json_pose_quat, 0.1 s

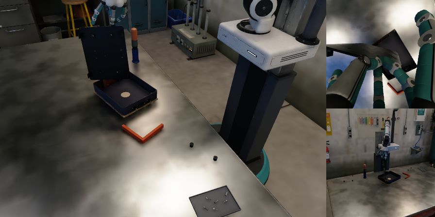R 597 -332 351, 7 -23 -97, -30 92 -24, 2, tips 0 -3 144, 89 -29 145, 9 1 141, -14 8 146, -89 -29 145. Base. Camera 869 767 773, -34 -68 -65, -91 42 2
{"arm": {"position": [0.597, -0.332, 0.351], "rotation": [0.017, -0.154, 0.981, -0.117], "gripper": 0.002, "thumb": [0.000, -0.003, 0.144], "index": [0.089, -0.029, 0.145], "middle": [0.009, 0.001, 0.141], "ring": [-0.014, 0.008, 0.146], "little": [-0.089, -0.029, 0.145]}, "base": [0.000, 0.000, 0.000]}

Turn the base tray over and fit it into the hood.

{"arm": {"position": [0.597, -0.332, 0.352], "rotation": [0.017, -0.154, 0.981, -0.119], "gripper": 0.003, "thumb": [0.002, 0.015, 0.130], "middle": [-0.003, -0.004, 0.135], "ring": [-0.002, -0.008, 0.134]}}
